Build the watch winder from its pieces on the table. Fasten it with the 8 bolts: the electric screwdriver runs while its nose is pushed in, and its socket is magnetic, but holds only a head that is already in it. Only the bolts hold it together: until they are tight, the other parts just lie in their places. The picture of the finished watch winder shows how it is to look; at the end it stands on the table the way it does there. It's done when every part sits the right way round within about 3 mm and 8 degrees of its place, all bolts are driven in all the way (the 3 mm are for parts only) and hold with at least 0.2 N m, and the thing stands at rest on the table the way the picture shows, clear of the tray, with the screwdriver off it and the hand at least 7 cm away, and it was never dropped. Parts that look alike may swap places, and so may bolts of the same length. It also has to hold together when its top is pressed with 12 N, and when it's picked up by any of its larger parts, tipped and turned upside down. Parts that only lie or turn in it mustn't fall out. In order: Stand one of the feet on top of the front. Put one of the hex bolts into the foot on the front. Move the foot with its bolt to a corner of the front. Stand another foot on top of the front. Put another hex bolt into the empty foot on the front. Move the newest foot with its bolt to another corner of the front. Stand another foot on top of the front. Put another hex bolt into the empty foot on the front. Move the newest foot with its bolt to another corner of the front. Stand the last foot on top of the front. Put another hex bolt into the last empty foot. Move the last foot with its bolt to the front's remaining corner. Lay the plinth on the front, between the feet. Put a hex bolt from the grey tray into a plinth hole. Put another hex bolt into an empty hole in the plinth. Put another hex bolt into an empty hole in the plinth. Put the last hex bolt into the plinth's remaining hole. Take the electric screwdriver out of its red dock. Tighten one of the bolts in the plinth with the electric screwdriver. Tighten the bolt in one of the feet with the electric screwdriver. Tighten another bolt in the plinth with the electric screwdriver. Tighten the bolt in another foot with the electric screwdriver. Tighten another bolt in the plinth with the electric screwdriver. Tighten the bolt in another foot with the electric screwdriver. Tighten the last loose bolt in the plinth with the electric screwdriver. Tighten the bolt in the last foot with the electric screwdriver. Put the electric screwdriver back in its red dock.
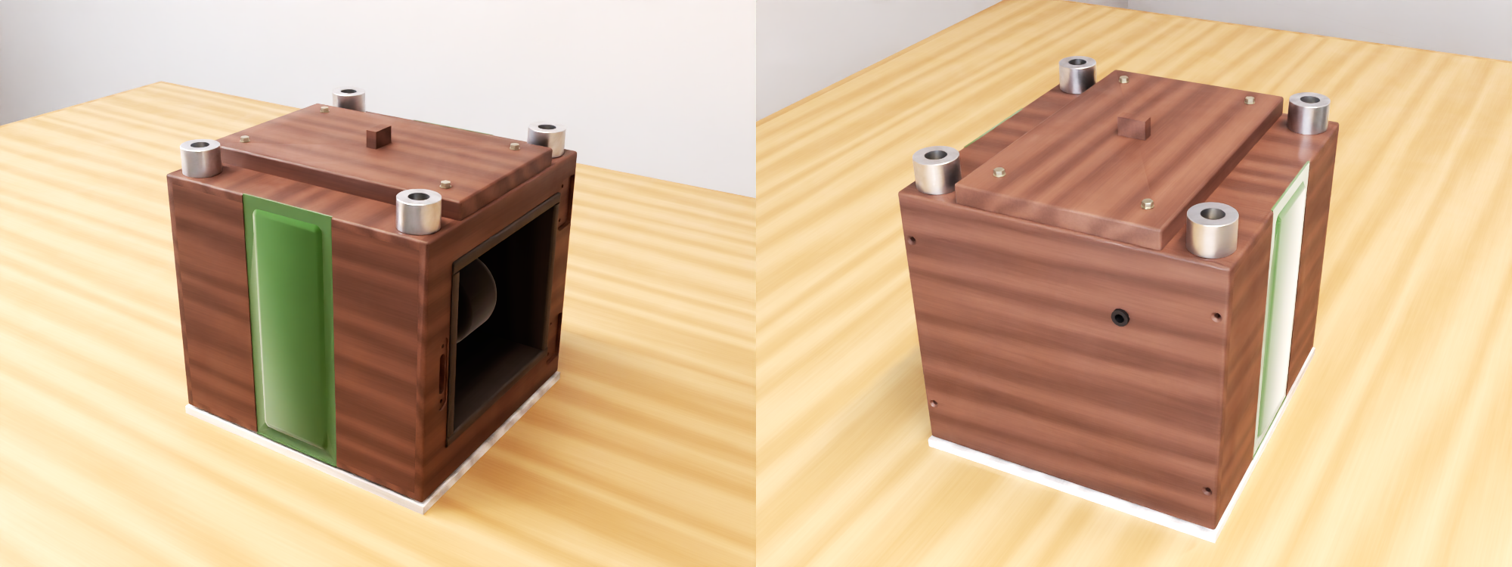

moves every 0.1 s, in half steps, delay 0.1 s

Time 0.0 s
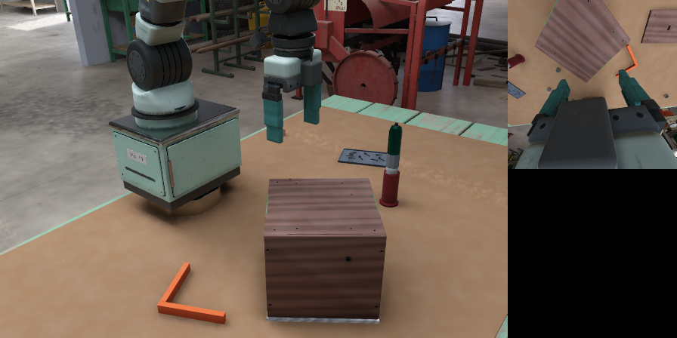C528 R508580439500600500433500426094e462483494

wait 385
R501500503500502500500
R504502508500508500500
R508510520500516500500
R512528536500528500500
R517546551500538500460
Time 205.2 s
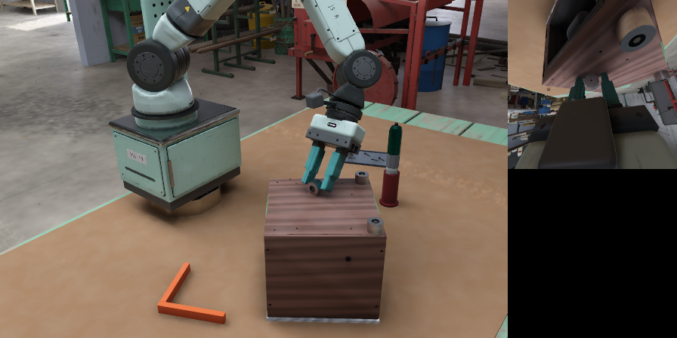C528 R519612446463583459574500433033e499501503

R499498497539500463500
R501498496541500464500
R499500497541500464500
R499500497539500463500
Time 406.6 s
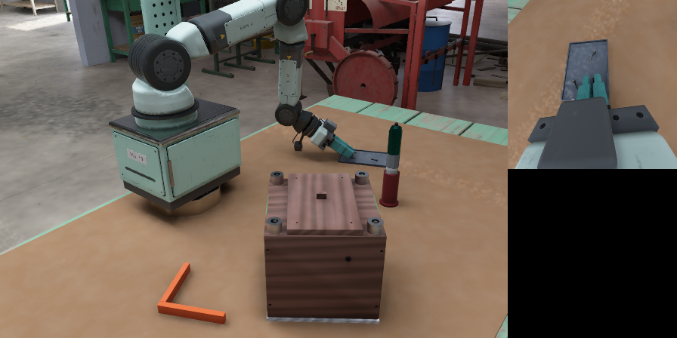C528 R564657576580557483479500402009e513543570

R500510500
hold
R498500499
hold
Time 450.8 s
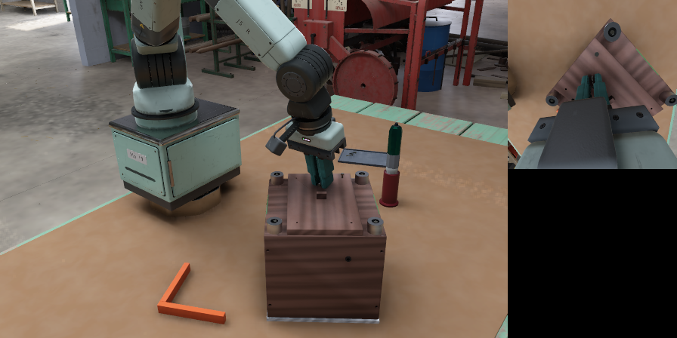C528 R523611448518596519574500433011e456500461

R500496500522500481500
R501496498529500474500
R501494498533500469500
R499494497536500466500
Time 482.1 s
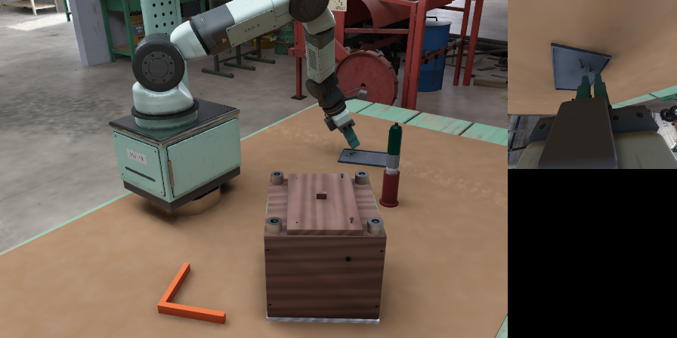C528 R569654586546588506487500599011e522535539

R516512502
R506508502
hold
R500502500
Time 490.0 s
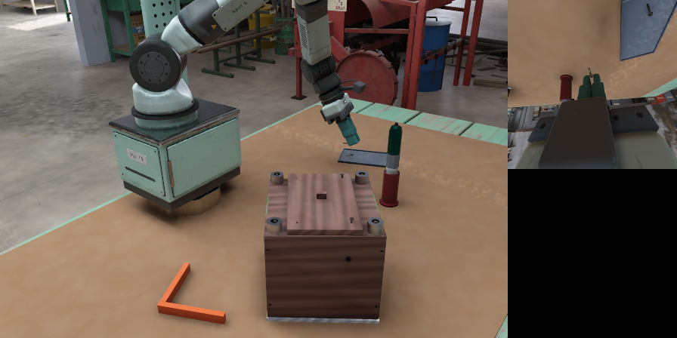C528 R559635547541588477550499586006e513514523

R464458401499548502500
R464458401499548502500
R463456403499548502500
R463456403500546500500
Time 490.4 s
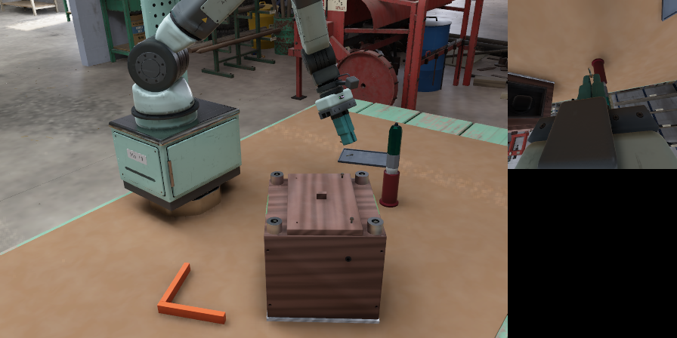C528 R552626526530588464577499564006e505504515

R463456399498548499500
R463460403499548502500
R465462406499548502500
R464464401500548500500
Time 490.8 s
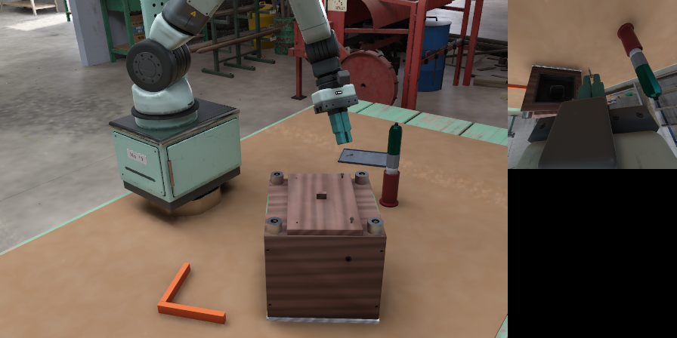C528 R544617506516588456594500534006e496497508

R463464399500548500500
R460464400500548500500
R459466404499550502500
R458470401497550501500
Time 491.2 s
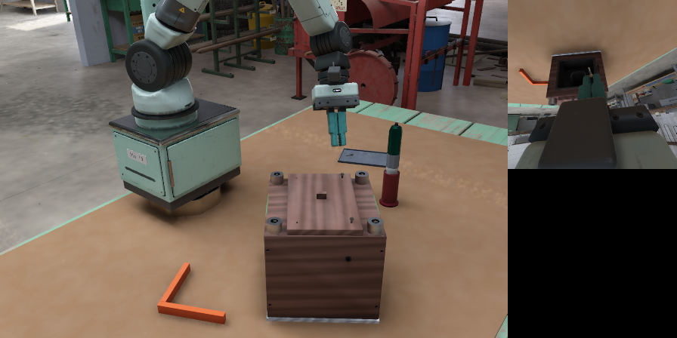C528 R536609485501589453600499500006e487492501

R460472402498550499500
R460476400500550500500
R462482401500550500500e485508454
R465494406500546500500
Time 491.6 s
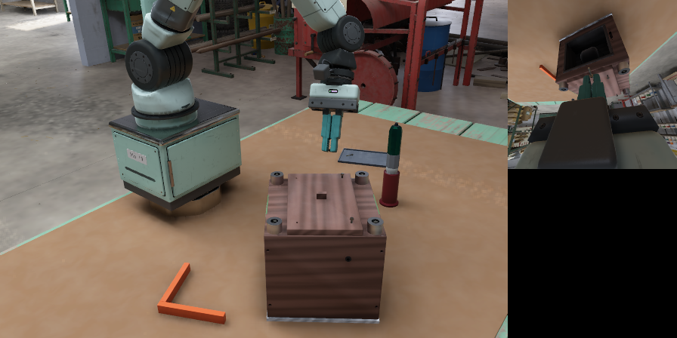C528 R527603464484588456593499464006e482491495

R467506415500542500500
R474520437499532502500
R482532457499524502500
R491530479498512499500
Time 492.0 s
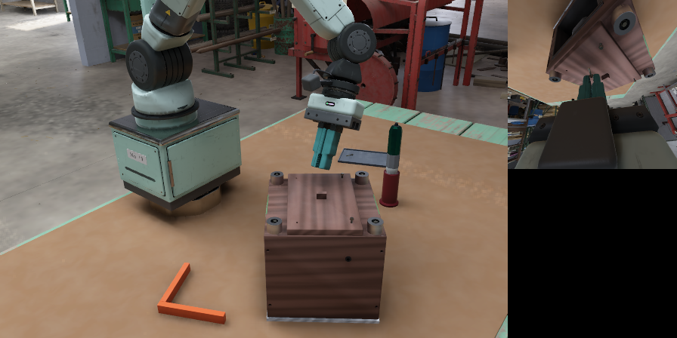C528 R521604447471588464578500438006e482495485

R496522492
R498512499500500500500
hold
hold
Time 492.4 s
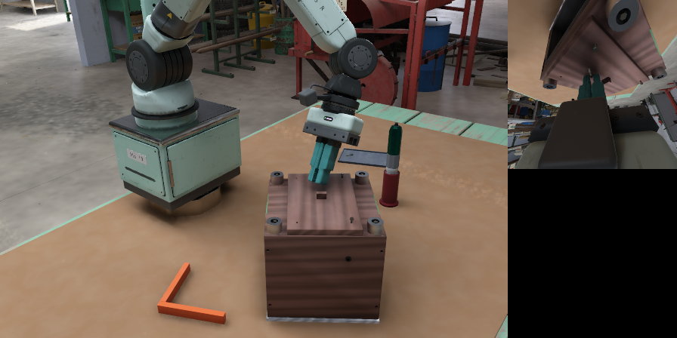C528 R519609444469588465574500433006e484498483

R500500500
hold
R500502500
R500504500
R499508502
R499508502
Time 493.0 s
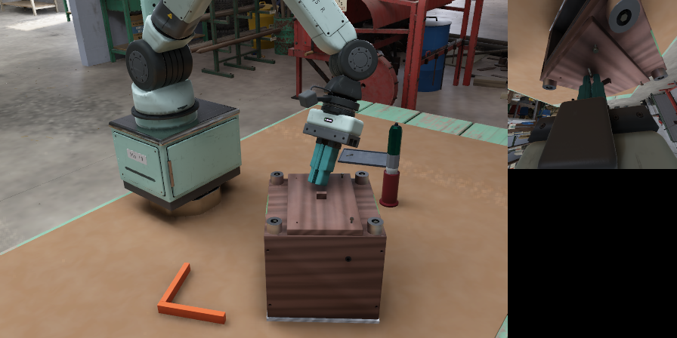C528 R519609444469588465574500433006e484498482

R500508500
R502508501
R500500500
hold
hold
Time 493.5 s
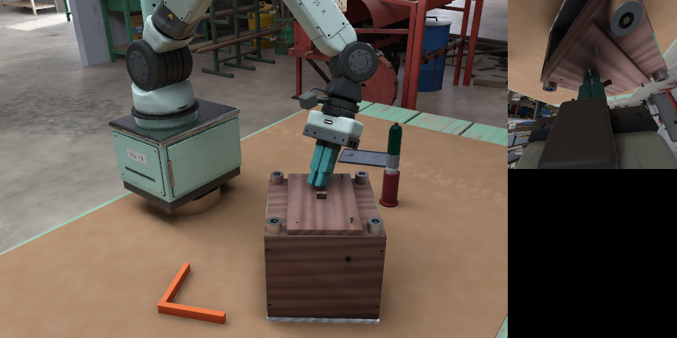C528 R519610444469588465574500433006e485499482

hold
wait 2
R500500500500500500514
R500500500500500500505
hold
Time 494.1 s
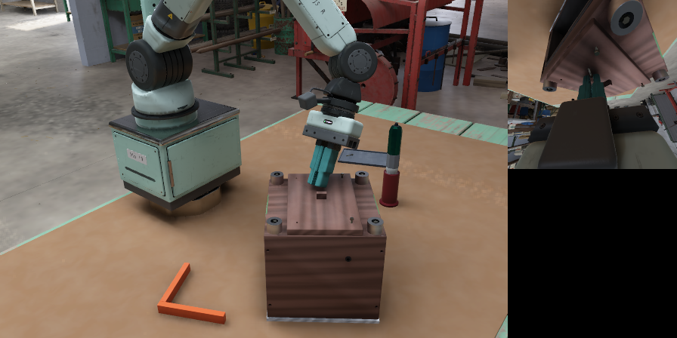C528 R519610444469588465575500433006e485499482

hold
hold
R500500500504500495500
R502502501510500491500
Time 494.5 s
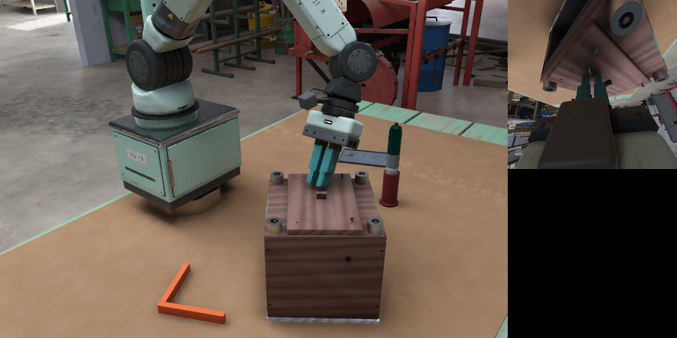C528 R519610444469588465575500433011e485499482

R501502498520500482500
R500504500531500473500
R500504500538500467500
R501504503539500463500
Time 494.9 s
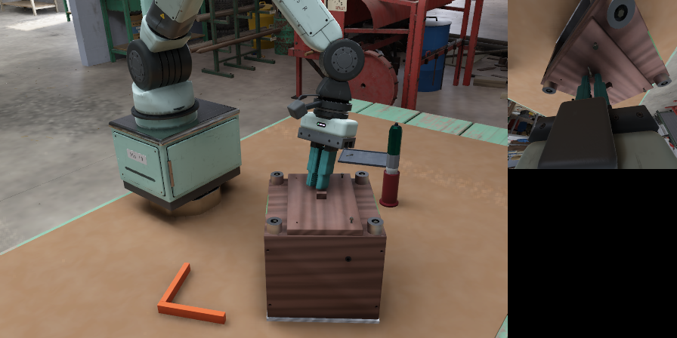C528 R519611444483597481574500433011e477497478

R502502501542500462500
R501500503541500464500
R501498503542502462500
R502496505542500462500
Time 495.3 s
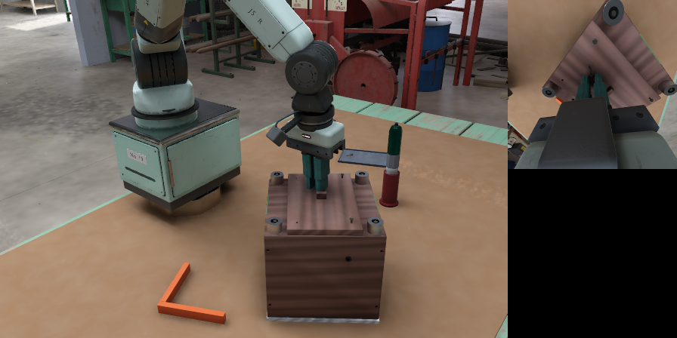C528 R519611445509599510574500433011e461498466

R503494503542500462500
R507496505542500462500
R506496507542500462500
R505496508541500464500
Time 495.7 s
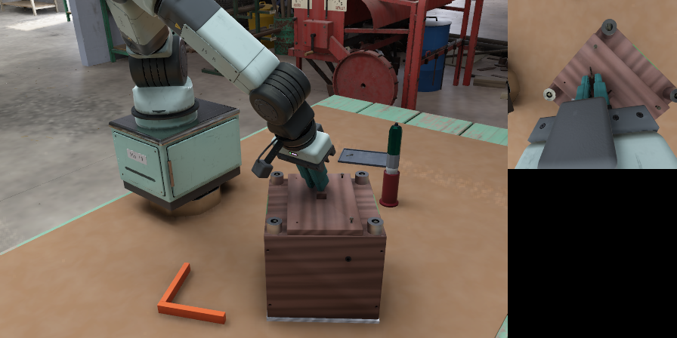C528 R520610446535586538574500433011e442509451

R506496507538500467500
R507496505533500469500
R505498504524500477500
R503500503516500487500
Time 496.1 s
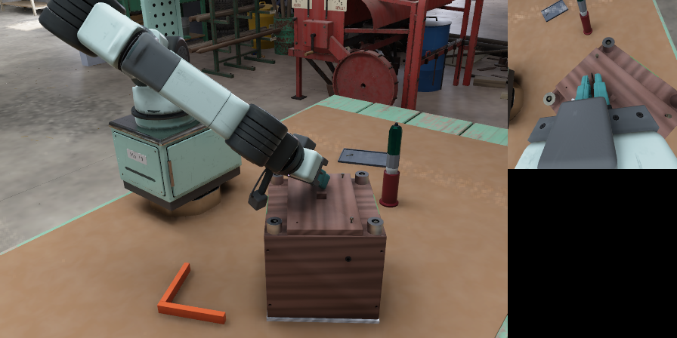C528 R522609447552563558574500433011e427528440

R503500503509500493500
hold
hold
hold
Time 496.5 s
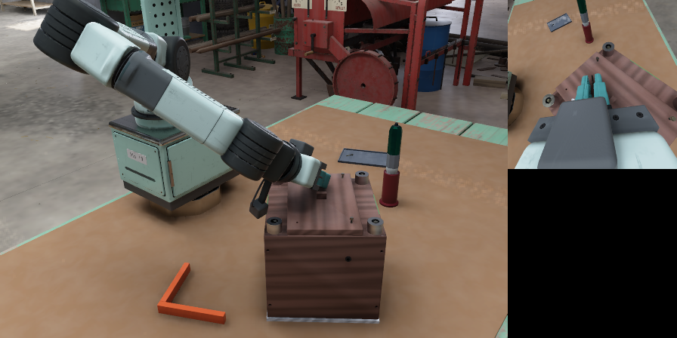C528 R522609447555557561574500433011e424534437

hold
hold
R500502500500500500489
hold
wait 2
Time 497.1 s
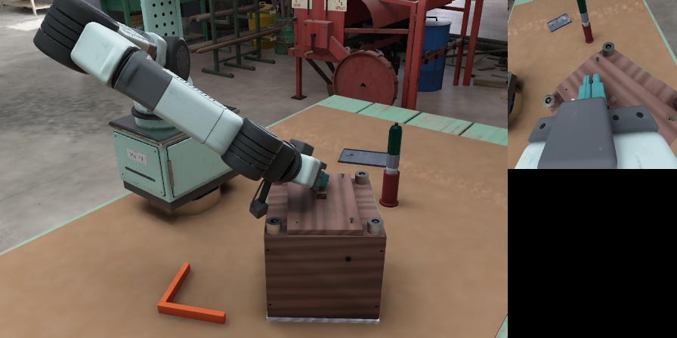C528 R522609447555557561574500433000e424534437

hold
hold
hold
hold
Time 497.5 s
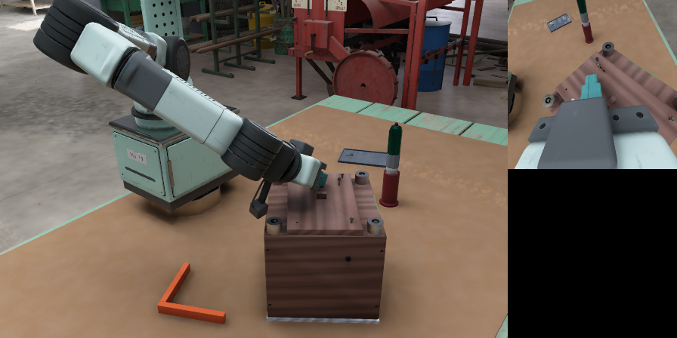C528 R522609447555557561574500433000e424534437

hold
hold
hold
hold
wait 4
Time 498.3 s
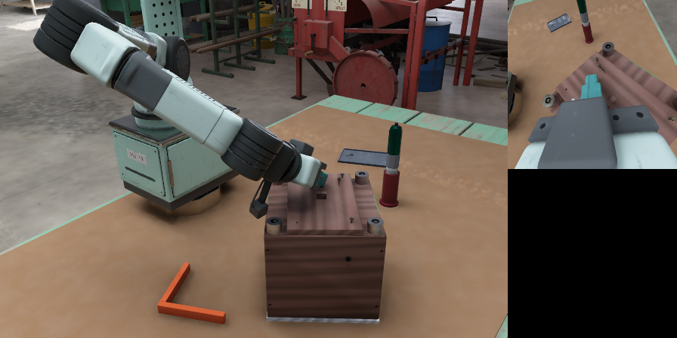C528 R522609447555557561574500433000e424534437

hold
hold
hold
hold
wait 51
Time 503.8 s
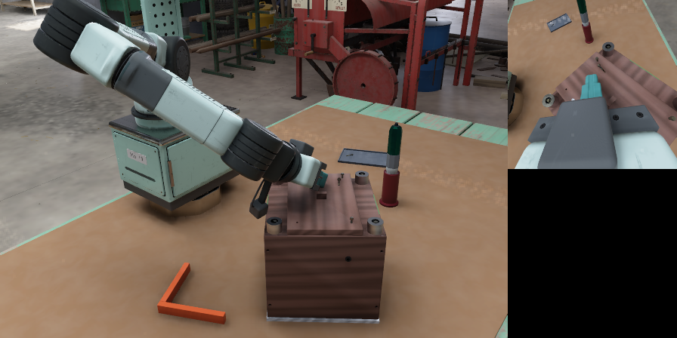C528 R522609447555557561574500433000e424534437

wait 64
R500498500
R499486502
R501474503499500502500
R503472503491500507500
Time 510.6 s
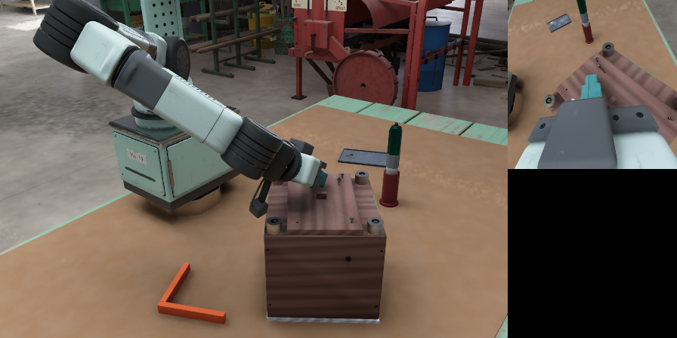C528 R522608447555557561574500433000e424533438

R509476505484500515500
R514478509471502526500
R517482511464504534514
R518486509468518533511
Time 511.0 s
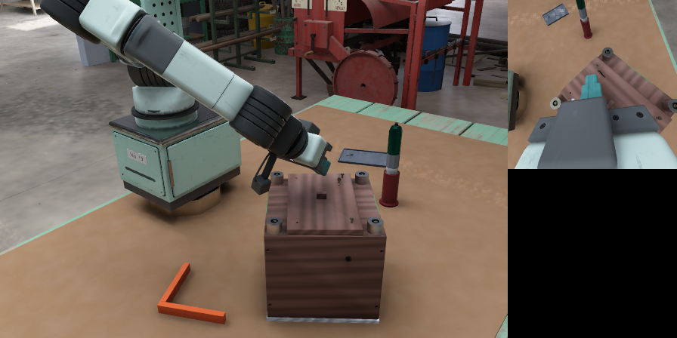C528 R524602449548570553574500433000e430520443

R519490505474532529500
R513494500481542523500
R511492500485548518500
R509494499490552515500
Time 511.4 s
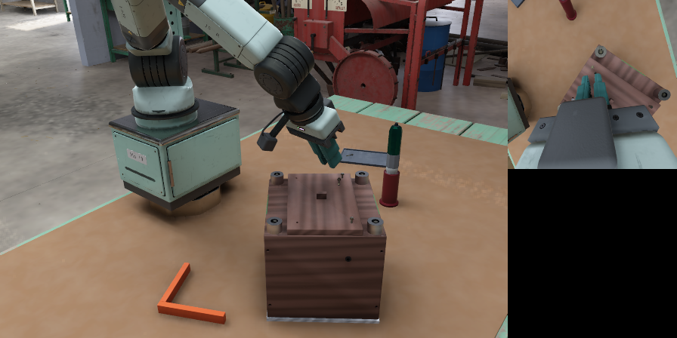C528 R527600450539587529559500419011e443501458

R509496499493552514500
R509496499494552515500
R509494499497552514500
R508496496500552513500
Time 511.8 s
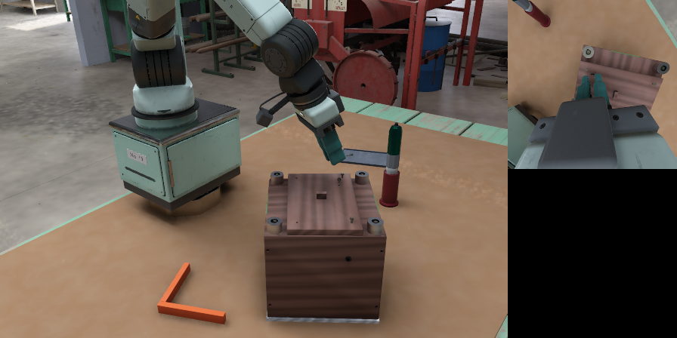C528 R529599450536593509524500403011e452491472

R506496496500554511500
R505498498499554508500
R503498499500554506500
R503498497502554507500
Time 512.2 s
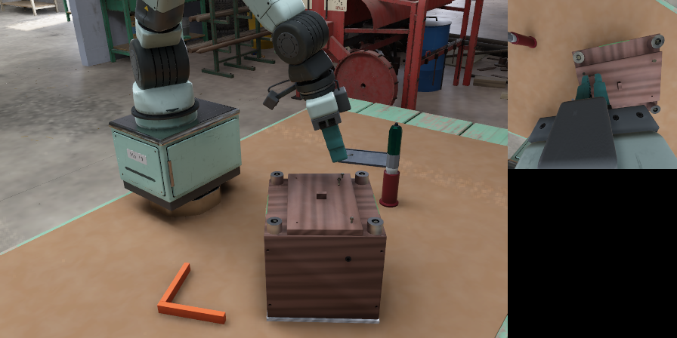C528 R531598449530595495486500401011e461487483

R503498497502554505500
R501498496500554504500
R500498496501554503500
R501498498502556501500
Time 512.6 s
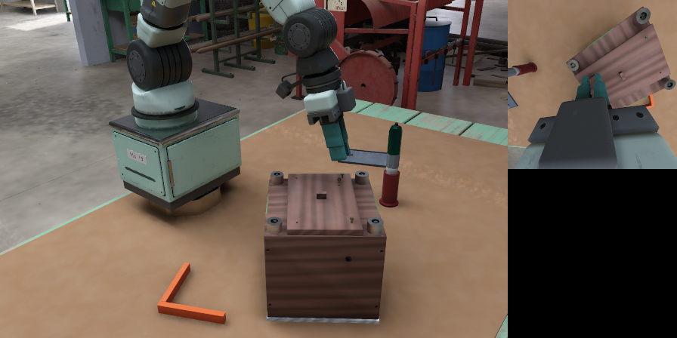C528 R531598448523596486449500414011e469486491

R501498498500554500500
R503498499500554500500
R501498498500556500500
R498500499499554502500
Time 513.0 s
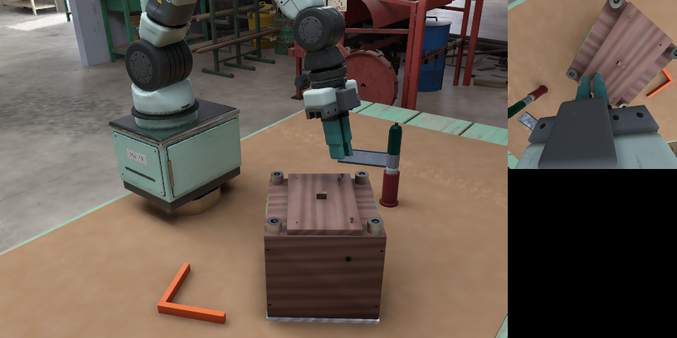C528 R531597448516596479419500441011e474486498

R498500499500554500500
R498500499500554500500
R497502501500554500500
R499502502500550500500
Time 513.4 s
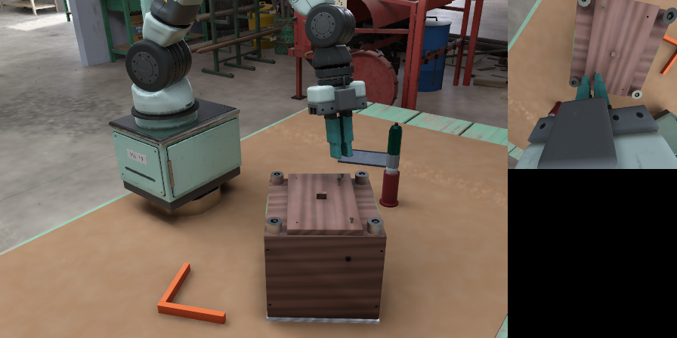C528 R531597448506597475403500477011e480488503

R499502502500544500500
R497502501500536500500
R499504502500528500500
R499504502500518500500
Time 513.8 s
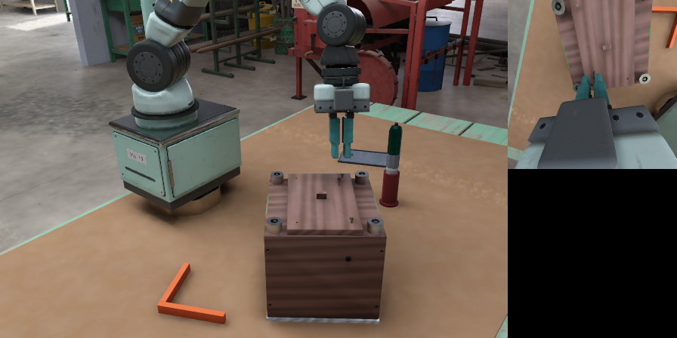C528 R530598448498597474400500510011e485490506

R497504501500510500500
R500502500500504500500
hold
R500500500
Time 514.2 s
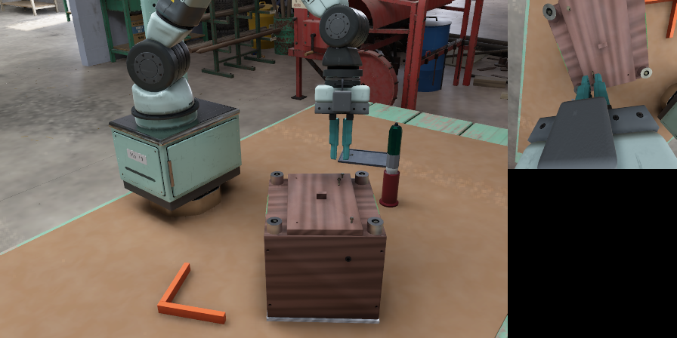C528 R530598448495597475402500519011e487490507

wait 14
R500502500
R500506500
R500514500
R499526502
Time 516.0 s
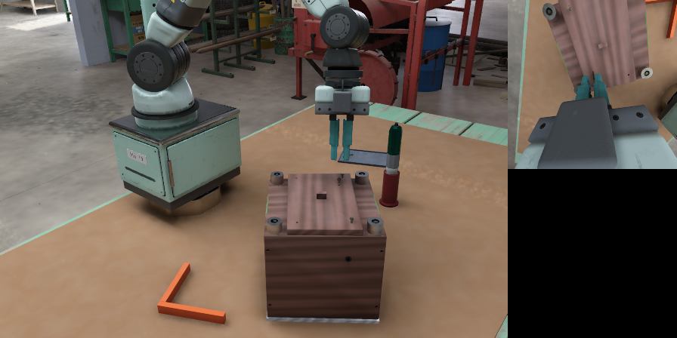C528 R530599448495597474402500519011e487491506

R499532502
R500534500500498500500
R500526500
R500518500
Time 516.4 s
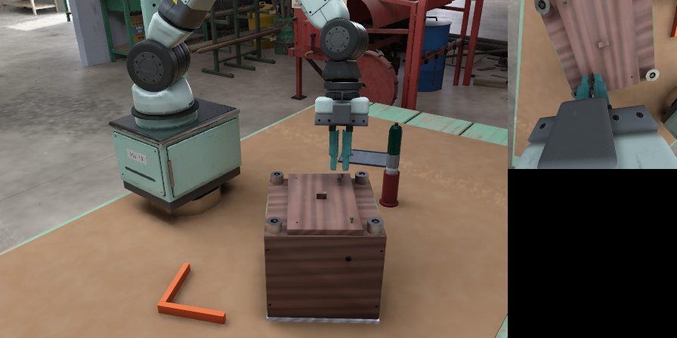C528 R530605448495597474402500518011e490493505

R500510500
hold
hold
hold
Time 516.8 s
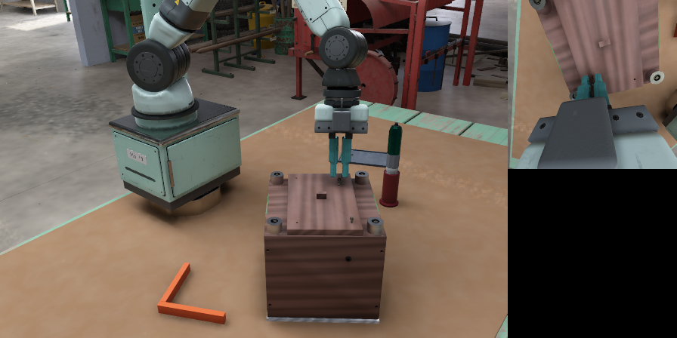C528 R530608448496597474402500518011e491494505

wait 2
R502504501
R502506501
R502508501
R500510500
R500512500
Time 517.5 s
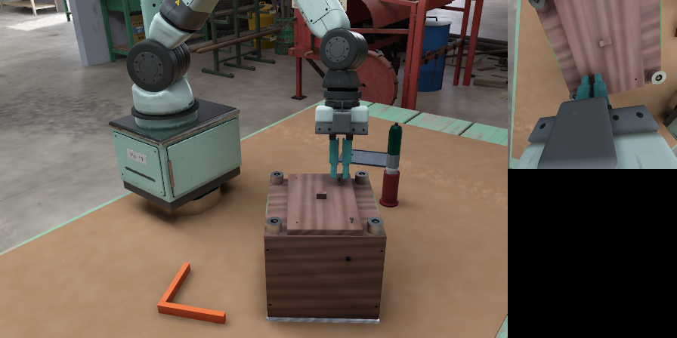C528 R531609449496597474402500518011e492495505

R500512500
R500510500
R500510500
R500500500
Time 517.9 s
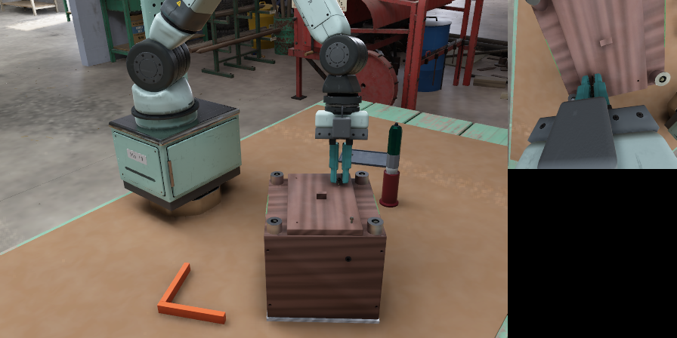C528 R531611449495597474402500518011e493496504

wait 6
R500500500500500500489
hold
hold
hold
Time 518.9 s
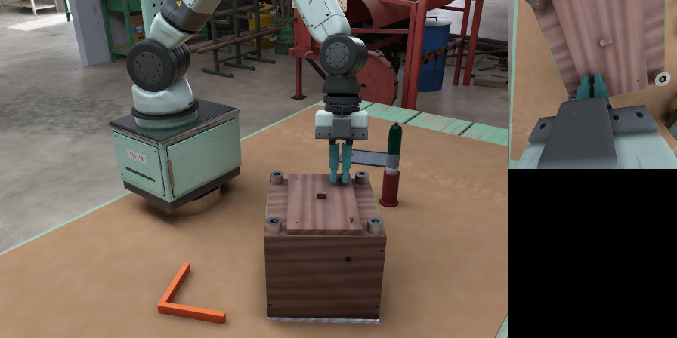C528 R531611449495597475402500518007e493496504

hold
hold
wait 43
R500492500
R499484497
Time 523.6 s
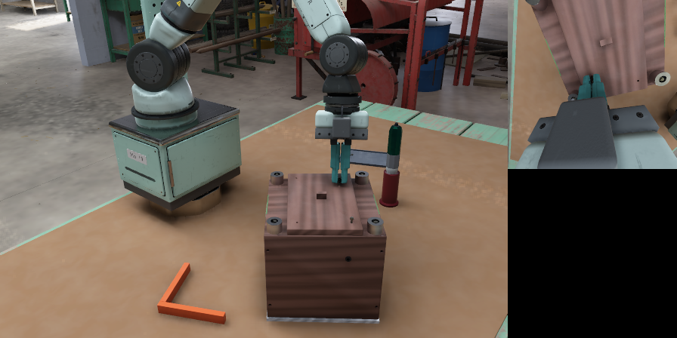C528 R531611449495597475402500518006e493496504

R497476484500508500500
R494474466500520500500
R490484447500528500500
R489500438500530500500
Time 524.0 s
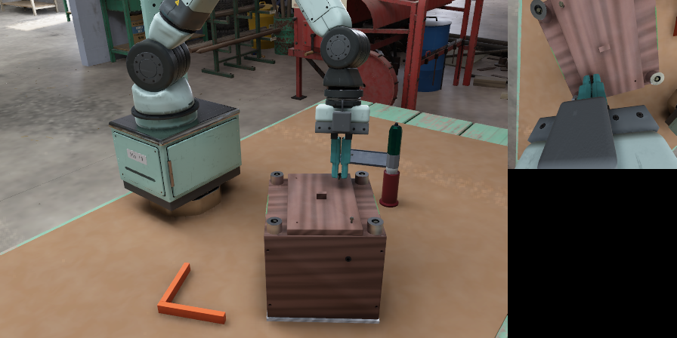C528 R530606445494597475403500525006e492495504

R491510445500528500500
R494514459500522500500
R496514475500512500500
R499512487500506500500
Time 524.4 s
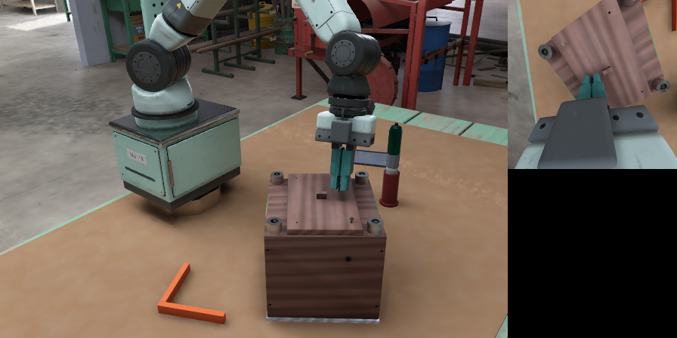C528 R528608434489597477410500543006e495499498

R500508496
hold
hold
hold
